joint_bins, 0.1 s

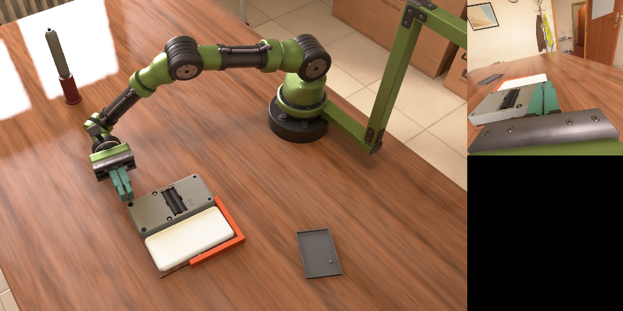R joints 17 72 -15 68 38 135 -12, 513 -14 65, 17 98 -5, 98 -17 0, 6. Camera 687 625 912, -39 -52 -76, -80 59 0

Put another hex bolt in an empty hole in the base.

128 128 128 128 128 128 128 0
